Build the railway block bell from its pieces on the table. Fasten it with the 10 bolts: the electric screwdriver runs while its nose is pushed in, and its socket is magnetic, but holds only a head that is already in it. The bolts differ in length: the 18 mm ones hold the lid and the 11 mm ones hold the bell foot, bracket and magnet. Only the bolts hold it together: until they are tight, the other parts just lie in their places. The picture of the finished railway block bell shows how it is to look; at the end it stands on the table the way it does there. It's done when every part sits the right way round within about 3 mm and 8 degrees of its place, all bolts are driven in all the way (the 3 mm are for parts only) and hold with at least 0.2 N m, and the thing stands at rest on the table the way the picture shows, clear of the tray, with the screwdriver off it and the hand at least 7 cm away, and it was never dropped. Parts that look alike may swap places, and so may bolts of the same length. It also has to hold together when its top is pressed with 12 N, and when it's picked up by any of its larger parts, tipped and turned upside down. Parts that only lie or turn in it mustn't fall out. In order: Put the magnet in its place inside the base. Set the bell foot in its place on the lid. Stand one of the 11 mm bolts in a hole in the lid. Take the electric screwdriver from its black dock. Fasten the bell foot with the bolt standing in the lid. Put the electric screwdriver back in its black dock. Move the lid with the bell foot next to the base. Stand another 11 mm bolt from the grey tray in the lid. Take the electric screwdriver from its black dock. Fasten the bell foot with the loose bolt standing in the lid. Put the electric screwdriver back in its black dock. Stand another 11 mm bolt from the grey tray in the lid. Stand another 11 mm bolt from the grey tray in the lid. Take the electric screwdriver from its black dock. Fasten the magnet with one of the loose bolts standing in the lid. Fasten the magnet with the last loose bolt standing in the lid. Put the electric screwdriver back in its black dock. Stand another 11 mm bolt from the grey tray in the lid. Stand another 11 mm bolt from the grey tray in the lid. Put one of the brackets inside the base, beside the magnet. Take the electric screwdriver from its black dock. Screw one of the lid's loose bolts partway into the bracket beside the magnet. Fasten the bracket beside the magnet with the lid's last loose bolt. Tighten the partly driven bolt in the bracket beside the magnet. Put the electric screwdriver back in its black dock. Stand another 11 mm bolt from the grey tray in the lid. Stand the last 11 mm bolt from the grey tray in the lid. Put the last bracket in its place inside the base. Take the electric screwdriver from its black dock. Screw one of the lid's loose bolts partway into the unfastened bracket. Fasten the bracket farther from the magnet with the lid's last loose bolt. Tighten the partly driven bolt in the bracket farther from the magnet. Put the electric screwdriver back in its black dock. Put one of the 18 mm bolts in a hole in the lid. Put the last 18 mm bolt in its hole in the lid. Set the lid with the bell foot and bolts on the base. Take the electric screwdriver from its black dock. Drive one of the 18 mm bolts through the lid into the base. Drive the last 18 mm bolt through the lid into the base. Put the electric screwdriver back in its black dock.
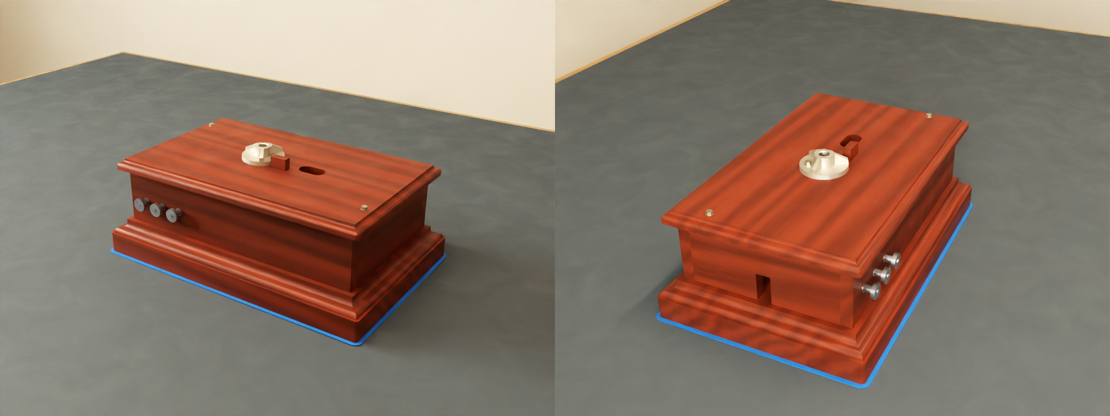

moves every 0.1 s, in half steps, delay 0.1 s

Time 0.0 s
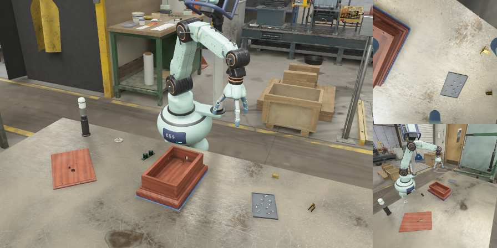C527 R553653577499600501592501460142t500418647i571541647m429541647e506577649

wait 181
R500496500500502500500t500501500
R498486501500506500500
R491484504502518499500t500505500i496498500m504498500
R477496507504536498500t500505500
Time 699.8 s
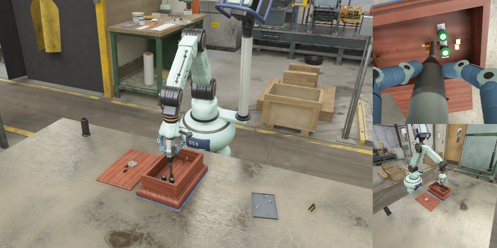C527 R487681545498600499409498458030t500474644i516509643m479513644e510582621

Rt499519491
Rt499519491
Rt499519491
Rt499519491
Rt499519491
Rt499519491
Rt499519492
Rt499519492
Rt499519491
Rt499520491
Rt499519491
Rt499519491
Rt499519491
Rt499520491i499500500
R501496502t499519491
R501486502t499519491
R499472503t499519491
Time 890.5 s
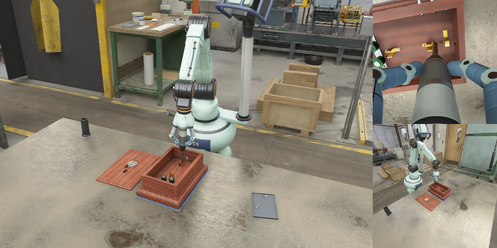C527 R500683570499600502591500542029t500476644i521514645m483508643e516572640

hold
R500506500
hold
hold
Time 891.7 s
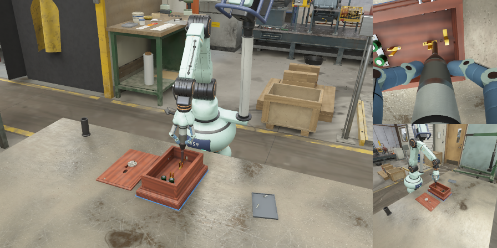C527 R500679570499600502591500542029t500476644i521514645m483508643e517571642

R503486496
hold
hold
Ri478484487
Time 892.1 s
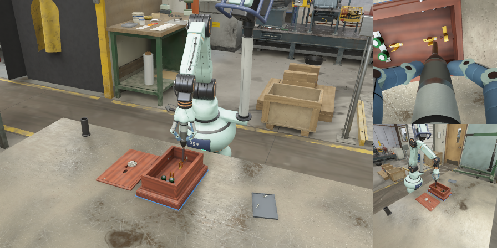C527 R501677569499600502591500542029t500476644i521514645m483508643e517570642

hold
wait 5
Rm518491489
hold
R500494500i478485487
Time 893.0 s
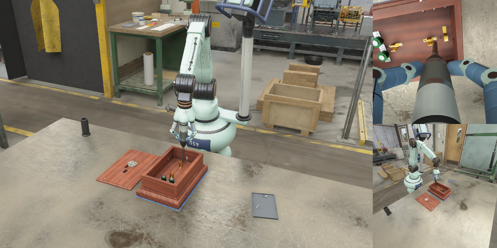C527 R501677569499600502591500542029t500476644i521513645m483508643e517570642

R501478502
R498458501500502500500
R478448496500506500500
R450448489500510500500
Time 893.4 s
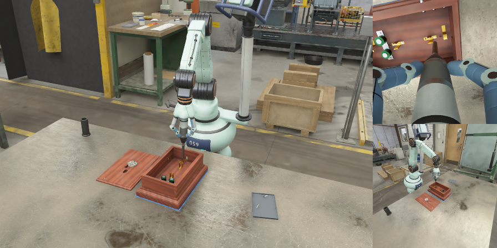C527 R498668569499600501592500539029t500476644i521513645m483508643e518570645

R426452481500514500500
R417458477500514500500
R412464477501516502500
R410470481501516502500
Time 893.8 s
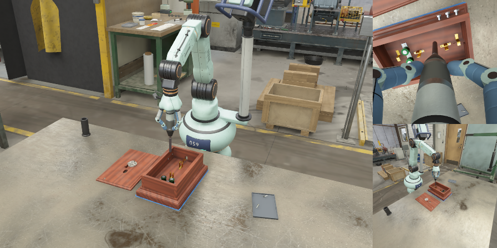C527 R482660565500600501595500530029t500476644i521513645m483508643e514571641

R403478481500516500500
R402486482500518500500
R405494481501518502500
R407500480501518502500
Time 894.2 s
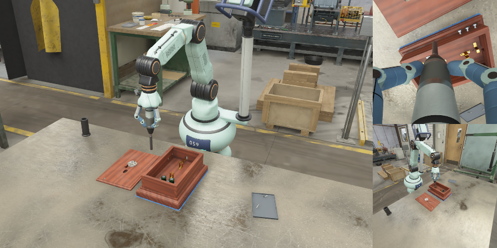C527 R460657561501600502599499517029t500476644i521513645m483508643e505577632

R408512481499518503500
R407522484499518503500
R409532483500518500500
R414540481500516500500
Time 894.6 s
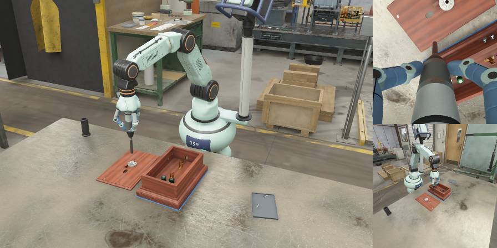C527 R440661557501600502600499503029t500476644i521513645m483508643e493587623

R418548483499516503500
R423552485499514503500
R430552486499512503500
R437550487499512503500
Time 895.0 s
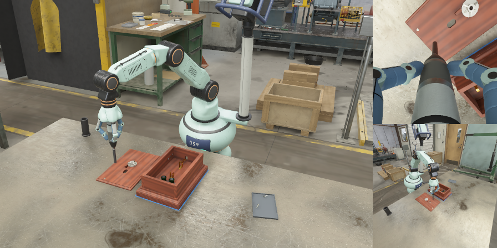C527 R422673553501600502600499492029t500476644i521513645m483508643e481601616

R453544490498510501500i479484487
R469538491498508501500
R484528495
R493522499501504502500
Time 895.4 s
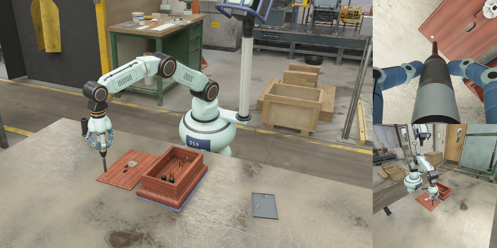C527 R415682551501600502599499486029t500476644i521513645m483508643e474609613

R498510501
R500502500
hold
hold
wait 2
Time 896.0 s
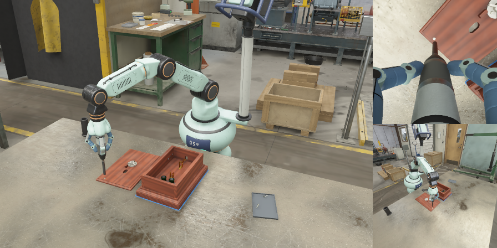C527 R414684552500600502599500485029t500476644i521513645m483508643e474610612

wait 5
Ri477486487
R499506503
R497514504
R497516504
R497514504
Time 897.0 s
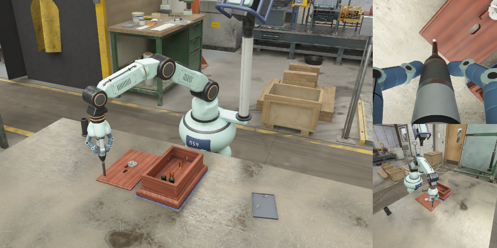C527 R414686552500600502599500485029t500476644i520514645m483508643e474611612

R499510503
R501508502
R500504500
hold
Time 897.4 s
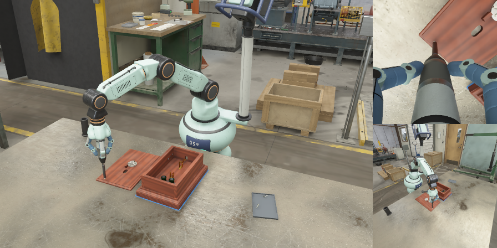C527 R414689552500600502599500485029t500476644i520514645m483508643e474611612

hold
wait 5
R501500502
R501502502
R498506501
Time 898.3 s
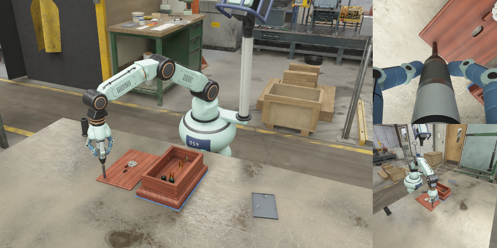C527 R414690553500600502599500485029t500476644i520514645m483508643e474611612

R500514500
R500518500
R500518500
R500512500
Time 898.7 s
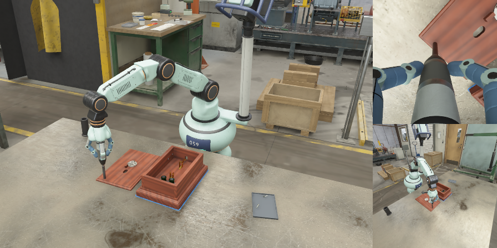C527 R413691553500600502599500485029t500476644i520514645m483508643e473611612

hold
hold
hold
hold
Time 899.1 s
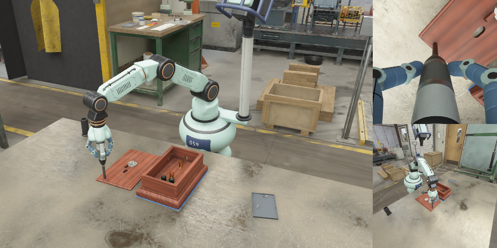C527 R413691553500600502599500485029t500476644i520514645m483508643e473611612

hold
hold
hold
hold
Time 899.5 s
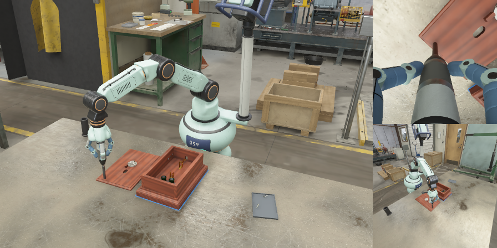C527 R413691552500600502599500485029t500476644i520514645m483508643e473611612

Rm518491490
hold
R500512500
hold
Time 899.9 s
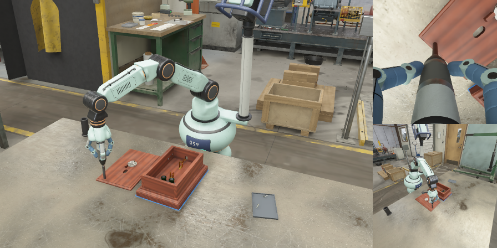C527 R413691552500600502599500485029t500476644i520514645m483508643e473611612

hold
hold
hold
hold
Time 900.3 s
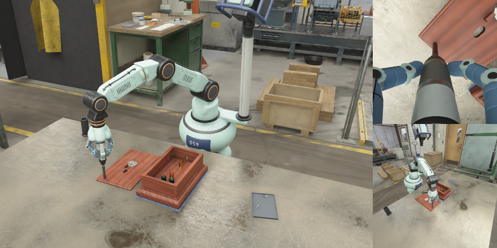C527 R413691552500600502599500485029t500476644i520514645m483508643e473611612

hold
hold
hold
R500508500
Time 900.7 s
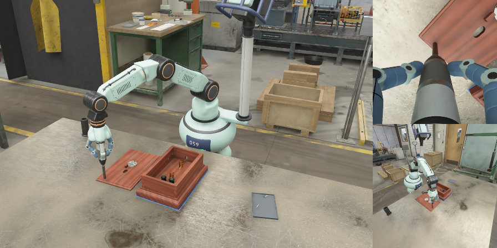C527 R414691552500600502599500485029t500476644i520514645m483508643e473611612

R499500503
R498488501
R500478500
R503472496
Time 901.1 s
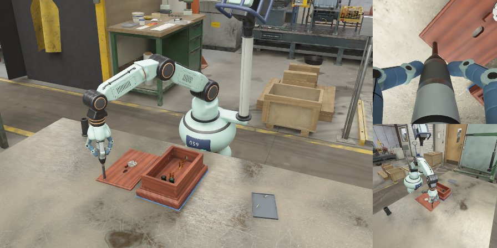C527 R413689553500600502599500485029t500476644i520514645m483508643e474611612

R504474494
R502484495
hold
hold
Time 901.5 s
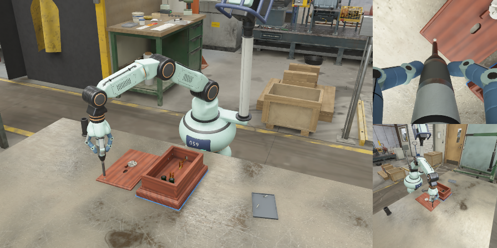C527 R414685552500600502599500485029t500476644i520514645m483508643e474611612

hold
hold
Ri479485487
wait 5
R501500502
R500510504
R498514505
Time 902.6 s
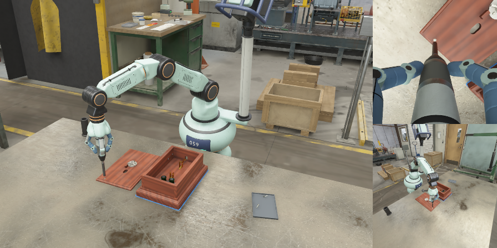C527 R414686552500600502599500485029t500476644i520514645m483508643e474611612

R499514503
R501508502
R501502502
hold
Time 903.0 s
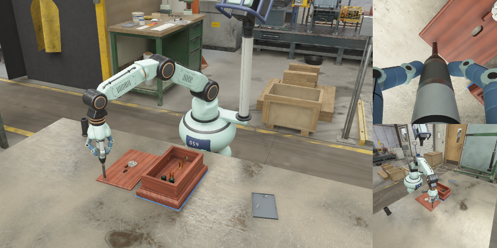C527 R414689553500600502599500485029t500476644i520514645m483508643e474611612

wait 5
R500500500
R500506500
R500514500
R500516500
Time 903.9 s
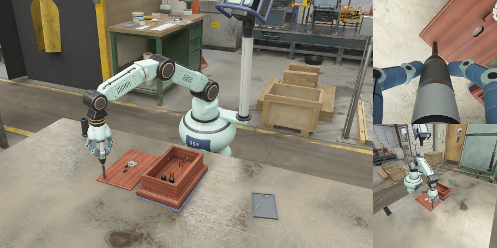C527 R413690552500600502599500485029t500476644i520514645m483508643e473611612

R500516500
Ri478485487
hold
R500508500
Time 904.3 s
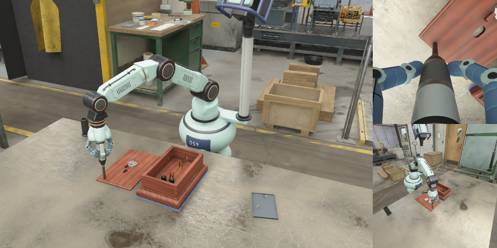C527 R413691552500600502599500485029t500476644i520514645m483508643e473612612

R500510500
hold
hold
Ri478486487
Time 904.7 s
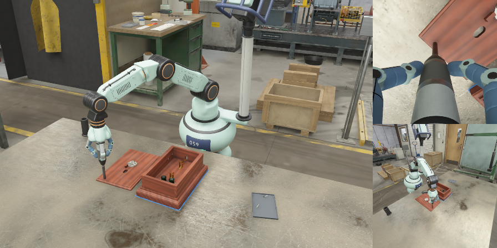C527 R413691552500600502599500485029t500476644i520514645m483508643e473612612

hold
hold
R501506502
R501498502
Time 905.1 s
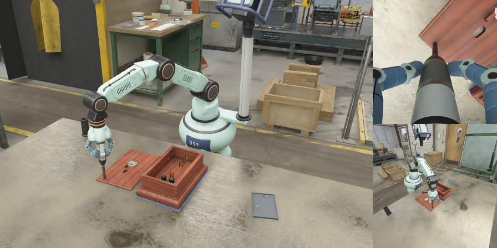C527 R414691553500600502599500485029t500476644i520514645m483508643e473611612

R500488500
R499478498m518491489
R501470497
R503470496
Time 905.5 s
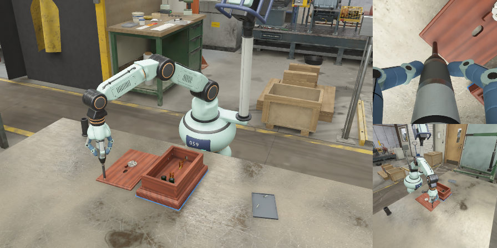C527 R413687552500600502599500485029t500476644i520514645m482508643e474611612

R502480495
R500490496
Ri479485487
hold
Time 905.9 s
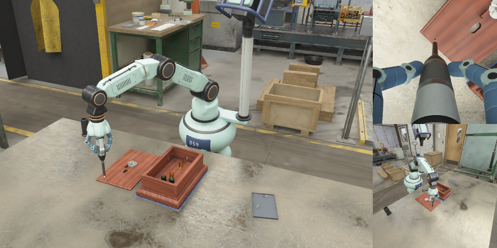C527 R414685551500600502599500485029t500476644i520514645m482508643e474611612

hold
hold
hold
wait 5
R504490500500498500500
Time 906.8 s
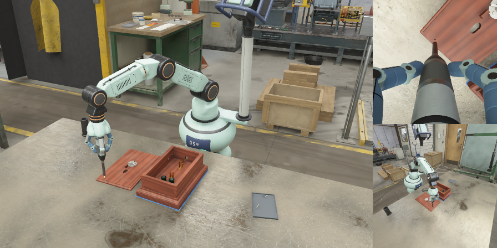C527 R414685551500600502599500485029t500476644i520514645m482508643e474611612

R510476502500496500500
R522458504500494500500
R541444506500492500500
R560436508500488500500
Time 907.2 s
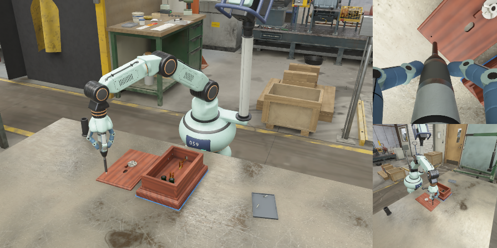C527 R419677552500600502599500489029t500476644i520514645m482508643e478604614

R573434512500484500500m519492489
R580438516500484500500
R585442513501484497500
R589450511501482497500
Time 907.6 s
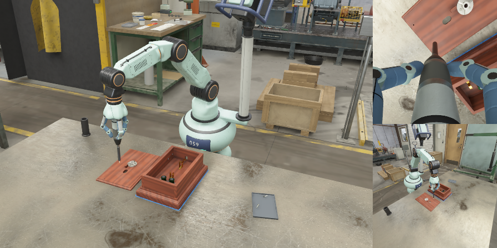C527 R436664555500600501600500501029t500476644i520514645m483508643e491589621

R597458510500482500500
R602470511500482500500i479484487
R604482515501480497500
R599496515501480497500
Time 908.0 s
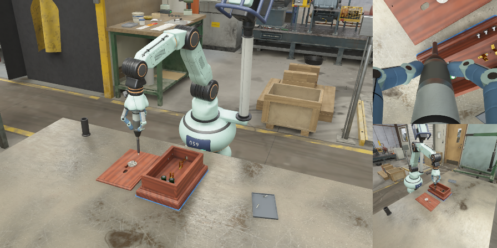C527 R458657557499600501599500516029t500476644i520514645m483508643e504579630

R599506515502480499500i479485487
R598514516502480499500
R593522516499482498500
R589528516499484498500
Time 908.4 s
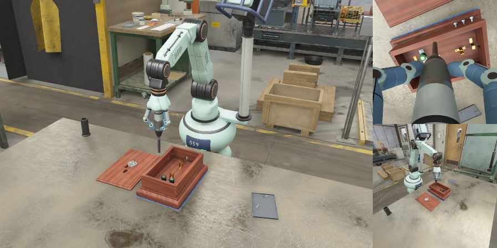C527 R479661561499600501595500530029t500476644i520514645m483508643e512573637

R586534515502484499500
R574536510502486499500m518491489
R559542506499488498500
R536540504499492498500
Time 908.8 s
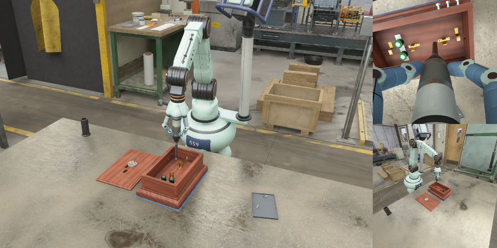C527 R496670563499600501591500541029t500476644i520514645m483508643e516572640

R514536502
R502526499
hold
R500500500
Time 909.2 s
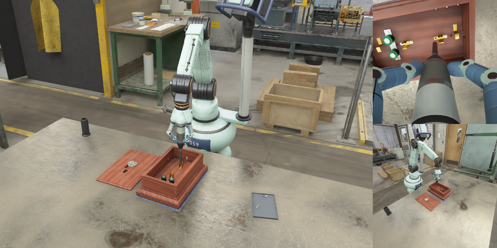C527 R498676563500600502591500542029t500476644i520514645m483508643e516572638

hold
hold
hold
hold
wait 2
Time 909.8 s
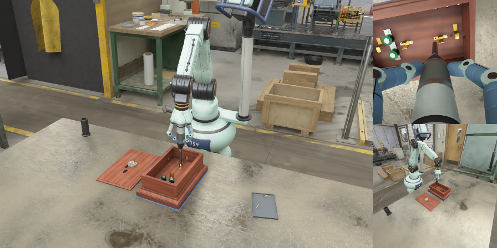C527 R498676563500600502591500542029t500476644i520514645m483508643e516572638

hold
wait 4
R499502503
R498512505
R496516506
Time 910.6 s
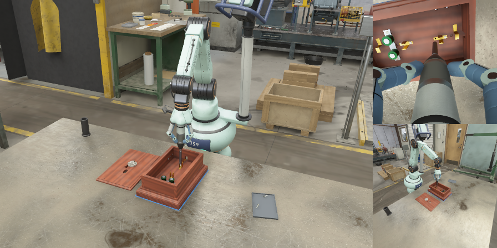C527 R498677564500600501591500542029t500476644i520514645m483508643e516573637

R496514504
R499508503
R501502502
hold
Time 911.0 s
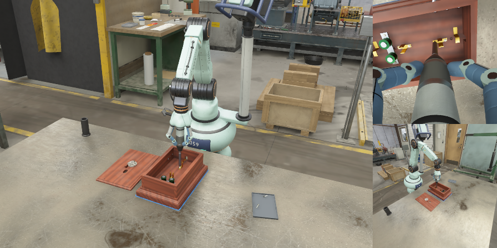C527 R497680564500600502591500542029t500476644i520514645m483508643e515573637

hold
hold
R500498500
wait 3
R500498500
hold
R499500498
R500502500
R500504500
R500504500
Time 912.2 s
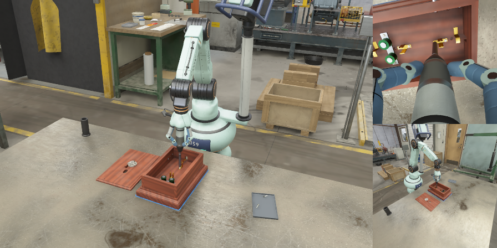C527 R497681564500600502591500542029t500476644i520514645m483508643e515573636

R500502500
R500502500
hold
hold
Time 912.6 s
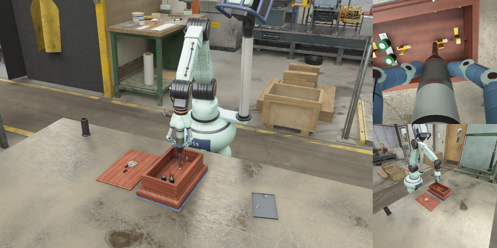C527 R497682564500600502591500542029t500476644i520514645m483508643e515573636

hold
hold
hold
hold
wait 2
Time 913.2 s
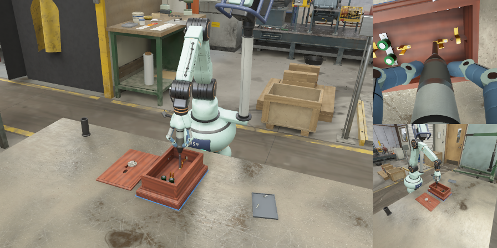C527 R497681564500600502591500542029t500476644i520514645m483508643e515573636

hold
hold
hold
R501500502
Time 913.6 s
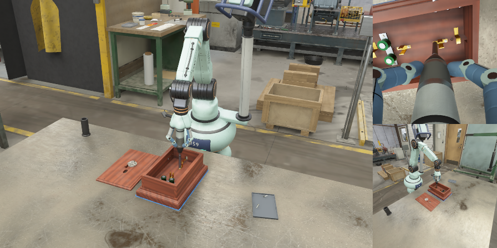C527 R497681564500600502591500542029t500476644i520514645m483508643e515573636

hold
R502500499
R500502500
hold
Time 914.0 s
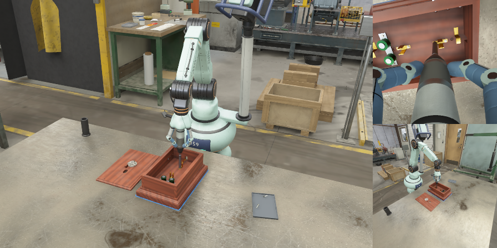C527 R497682564499600501591500542029t500476644i520514645m483508643e515573636

hold
hold
hold
hold
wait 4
